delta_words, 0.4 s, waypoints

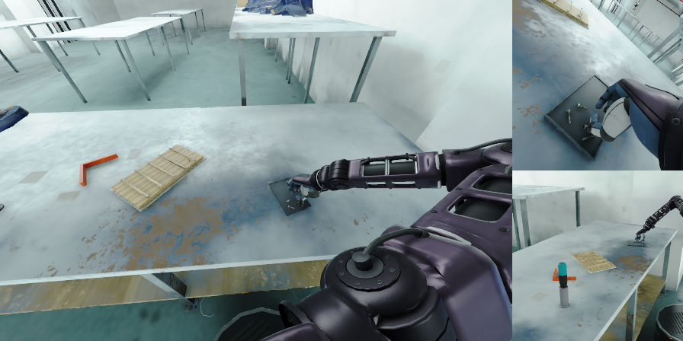R 135 497 376, -14 99 -9, -52 0 85, 4, tips 14 27 91, 15 51 91, 5 36 62, -8 33 56, -18 33 50. Base. Head -34 44. Camera 517, 0 70 71, 100 0 0

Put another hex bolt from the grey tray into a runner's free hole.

R left 20 down 18 near 7 ccw 3 close 1t501500500i500499500m500500500r500500500l500500500 B500500500
